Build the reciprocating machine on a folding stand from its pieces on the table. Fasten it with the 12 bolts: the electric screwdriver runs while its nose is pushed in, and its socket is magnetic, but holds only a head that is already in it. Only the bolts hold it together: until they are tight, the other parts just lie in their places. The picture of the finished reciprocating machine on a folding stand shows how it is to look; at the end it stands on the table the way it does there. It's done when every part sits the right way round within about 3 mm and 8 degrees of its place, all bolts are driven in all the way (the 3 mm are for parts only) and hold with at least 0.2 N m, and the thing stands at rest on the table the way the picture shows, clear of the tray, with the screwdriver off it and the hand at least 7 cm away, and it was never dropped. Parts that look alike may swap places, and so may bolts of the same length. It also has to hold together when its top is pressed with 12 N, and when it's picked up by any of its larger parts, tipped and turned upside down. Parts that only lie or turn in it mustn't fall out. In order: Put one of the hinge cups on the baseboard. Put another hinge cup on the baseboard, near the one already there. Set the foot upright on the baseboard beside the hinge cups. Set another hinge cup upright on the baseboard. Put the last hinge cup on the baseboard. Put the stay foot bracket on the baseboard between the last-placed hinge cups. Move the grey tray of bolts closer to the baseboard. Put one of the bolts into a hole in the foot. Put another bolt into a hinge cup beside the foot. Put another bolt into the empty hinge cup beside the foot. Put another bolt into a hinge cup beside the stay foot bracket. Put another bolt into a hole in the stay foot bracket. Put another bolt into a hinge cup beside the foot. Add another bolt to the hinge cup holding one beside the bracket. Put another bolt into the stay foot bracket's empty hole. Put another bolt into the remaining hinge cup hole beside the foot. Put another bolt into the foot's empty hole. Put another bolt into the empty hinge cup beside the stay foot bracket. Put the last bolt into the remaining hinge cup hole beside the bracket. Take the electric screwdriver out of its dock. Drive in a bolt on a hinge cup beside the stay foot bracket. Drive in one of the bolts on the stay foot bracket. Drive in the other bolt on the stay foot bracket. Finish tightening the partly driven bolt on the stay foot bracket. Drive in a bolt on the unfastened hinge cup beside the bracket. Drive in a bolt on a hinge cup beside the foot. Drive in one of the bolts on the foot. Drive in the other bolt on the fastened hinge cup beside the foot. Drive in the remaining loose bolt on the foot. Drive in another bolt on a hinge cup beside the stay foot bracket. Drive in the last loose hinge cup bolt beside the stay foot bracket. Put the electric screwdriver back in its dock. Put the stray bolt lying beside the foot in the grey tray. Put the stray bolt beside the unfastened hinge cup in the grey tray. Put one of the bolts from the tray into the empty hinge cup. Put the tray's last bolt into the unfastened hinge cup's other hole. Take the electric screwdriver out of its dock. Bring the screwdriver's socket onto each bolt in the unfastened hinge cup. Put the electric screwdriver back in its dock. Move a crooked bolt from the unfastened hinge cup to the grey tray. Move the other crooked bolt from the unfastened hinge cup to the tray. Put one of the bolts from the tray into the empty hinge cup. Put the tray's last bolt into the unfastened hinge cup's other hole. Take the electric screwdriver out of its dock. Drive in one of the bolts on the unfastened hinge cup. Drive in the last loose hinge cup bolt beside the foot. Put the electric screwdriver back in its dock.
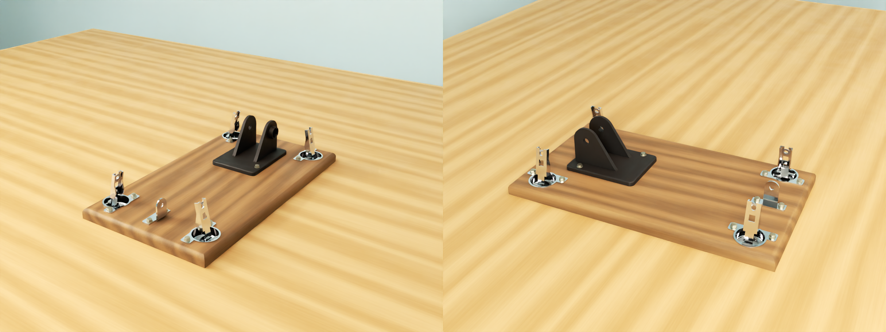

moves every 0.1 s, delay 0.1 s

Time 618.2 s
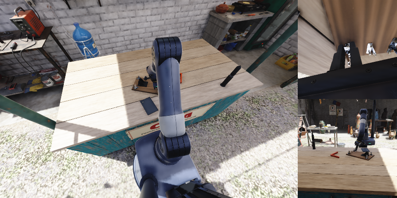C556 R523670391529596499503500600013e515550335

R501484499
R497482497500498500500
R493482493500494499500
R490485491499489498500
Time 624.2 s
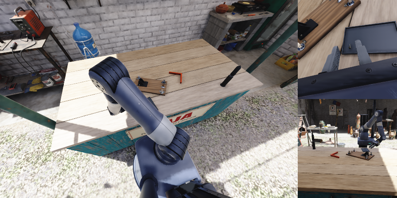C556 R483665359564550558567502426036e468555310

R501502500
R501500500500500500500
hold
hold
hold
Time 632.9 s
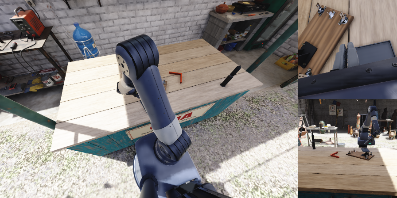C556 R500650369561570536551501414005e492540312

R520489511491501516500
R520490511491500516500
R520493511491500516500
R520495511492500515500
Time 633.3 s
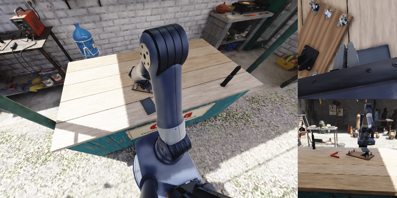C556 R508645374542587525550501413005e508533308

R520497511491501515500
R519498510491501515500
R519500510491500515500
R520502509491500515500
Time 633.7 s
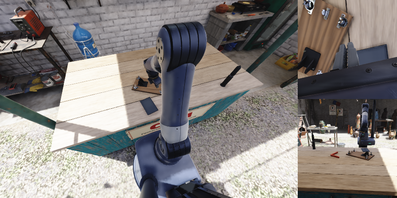C556 R517644379520597512548501413005e517532309

R520505510491500515500
R520507510492500515500
R520511510491501516500
R520514510491501516500
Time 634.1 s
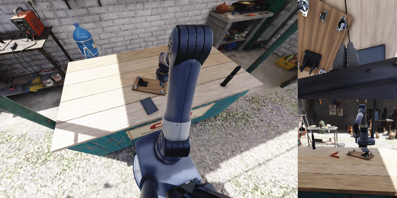C556 R525647383496600499548501412005e525535316

R520521510492500514500
R518526509493500513500
R514529507495500509500
R509528504498500504500
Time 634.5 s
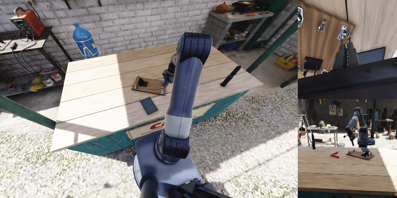C556 R533657388475596487547500412005e535545330

R504522501
R502516500
R501507500500500500500
hold
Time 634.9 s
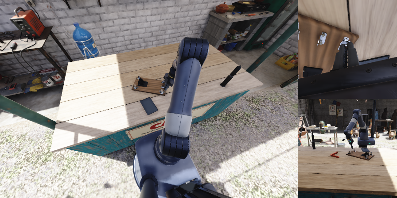C556 R535666388473595486548500412005e539551336

hold
R500500499
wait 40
R500501499
R500503499
R500505499
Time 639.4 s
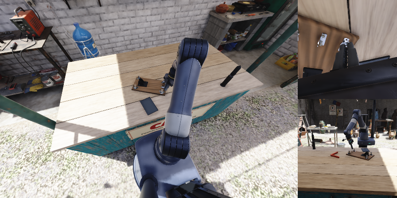C556 R535666388473595486548500412005e539552337

R500505499
R500504499
R500503499
R500503500
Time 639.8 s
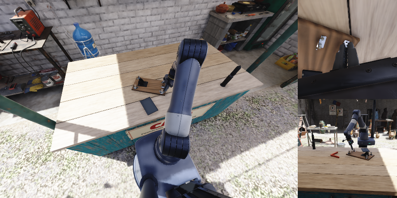C556 R535668388473595486548500412005e539553338

R500503500
R500502500
R500502499
hold
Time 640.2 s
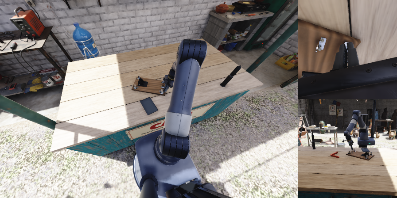C556 R535670389473595486548500412005e539554339

hold
R500500500
R500501500
hold
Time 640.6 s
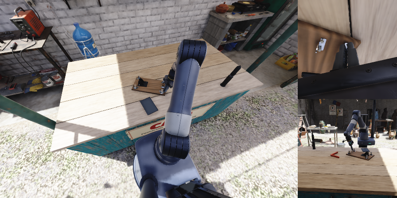C556 R535671389473595486548500412005e539554339

R501501499
R501501499
R500502499
hold
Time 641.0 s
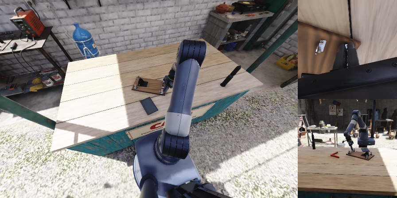C556 R535671389473595486548500412005e539555339

R500501500
R500501500
hold
R500501499
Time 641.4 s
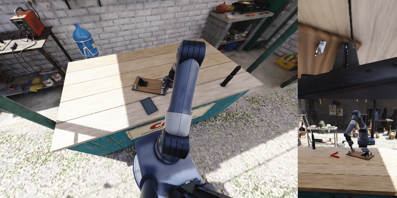C556 R535672389473595486548500412005e539555340

hold
R500501499
hold
hold
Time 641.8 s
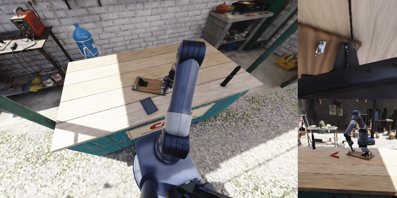C556 R535672389473595486548500412005e539555340

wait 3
R500501499
hold
R501502499
hold
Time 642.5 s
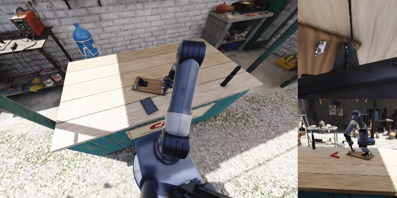C556 R535672389473595486548500412005e539555340

R500502500
hold
R499502500
R498502500
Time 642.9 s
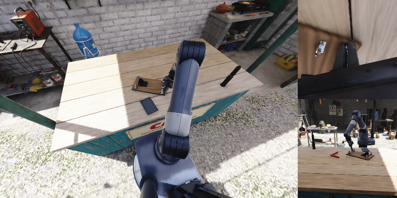C556 R535672389473595485548500412005e539555340

R498502499
R499502498
R500502498
hold
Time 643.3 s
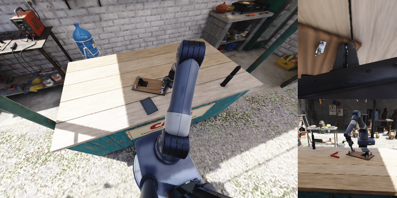C556 R535672389473595486548500412005e539555340

R500502498
hold
hold
hold
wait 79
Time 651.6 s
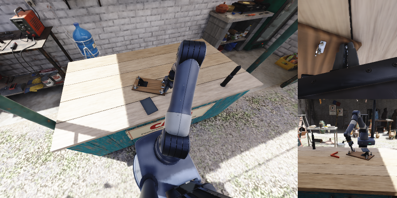C556 R535672389473595486548501412005e539555340

hold
hold
hold
hold
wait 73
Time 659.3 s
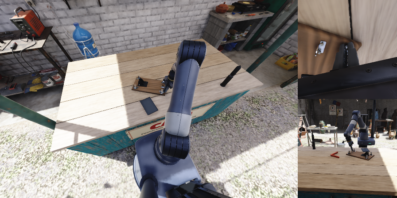C556 R535672389473595486548501412005e539555340

hold
hold
hold
hold
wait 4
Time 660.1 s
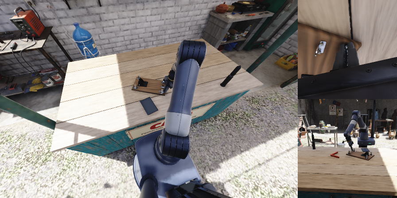C556 R535672389473595486548501412005e539555340

hold
hold
hold
hold
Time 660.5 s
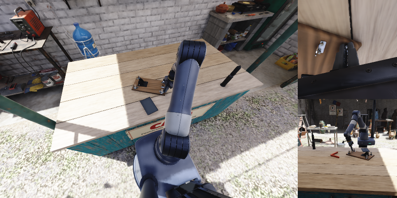C556 R535672389473595486548501412005e539555340

hold
hold
hold
hold
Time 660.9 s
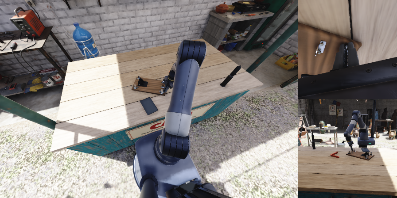C556 R535672389473595486548501412005e539555340

hold
hold
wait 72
R500501499499500500514
R500501499499500500508
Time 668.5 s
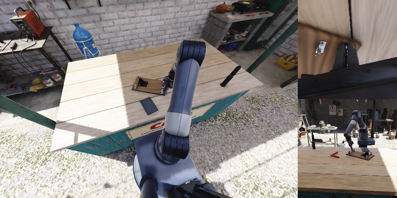C556 R535672389473595486548501412005e539555340

hold
R500498500
R500497500
R500495499
